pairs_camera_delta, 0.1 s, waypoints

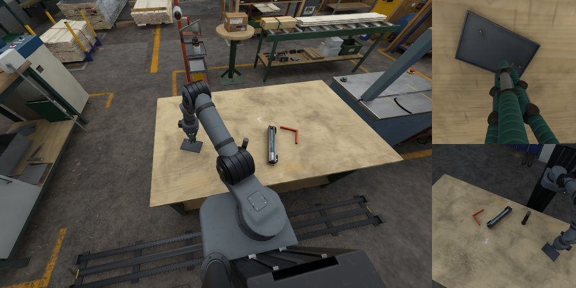R -162 -21 998, -5 56 82, 59 -65 48, 9. Base. Camera 886, 0 -56 -83

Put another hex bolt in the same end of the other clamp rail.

position x=+0 y=-21 z=-17 rotation rx=-3.1 ry=-4.8 rz=+15.7 grip=-1 | base forward=+0 left=+0 turn_left=+0.0
